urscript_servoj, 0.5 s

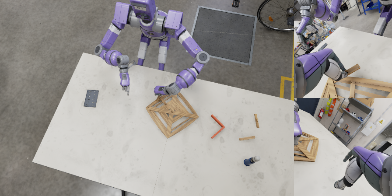R joints 81 27 -49 118 26 -84 41, 559 -21 162, 24 9 -97, 91 33 26, 49, tips 15 3 124, 15 90 125, 6 44 74, -10 40 66. L joints 105 58 -82 91 116 -69 -73, 495 203 78, 2 -1 -100, 13 99 -1, 0, tips 15 -38 124, 16 -54 126, 7 -43 68, -10 -41 61. Torso joints 354. Base. Camera 1214 371 1689, -38 -14 -92, -28 96 -3
servoj([1.4220, 0.4713, -0.8500, 2.0536, 0.4595, -1.4602, 0.7210]) # right
rq_move(125) # right
set_thumb([0.015, 0.003, 0.124]) # right
set_index([0.015, 0.090, 0.125]) # right
set_middle([0.006, 0.044, 0.074]) # right
set_ring([-0.010, 0.040, 0.066]) # right
servoj([1.8295, 1.0068, -1.4260, 1.5895, 2.0318, -1.1967, -1.2736]) # left
rq_move(255) # left
set_thumb([0.015, -0.038, 0.124]) # left
set_index([0.016, -0.054, 0.126]) # left
set_middle([0.007, -0.043, 0.068]) # left
set_ring([-0.010, -0.041, 0.061]) # left
set_torso([0.354])
set_base([0.000, 0.000, 0.0000])

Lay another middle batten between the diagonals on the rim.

servoj([1.4231, 0.4690, -0.8516, 2.0516, 0.4578, -1.4612, 0.7211]) # right
rq_move(126) # right
set_middle([0.006, 0.043, 0.074]) # right
servoj([1.8285, 1.0072, -1.4255, 1.5872, 2.0334, -1.1968, -1.2765]) # left
set_thumb([0.016, -0.044, 0.122]) # left
set_index([0.017, -0.048, 0.124]) # left
set_middle([0.007, -0.043, 0.069]) # left
set_ring([-0.010, -0.041, 0.062]) # left
set_base([-0.007, 0.064, -0.0743])
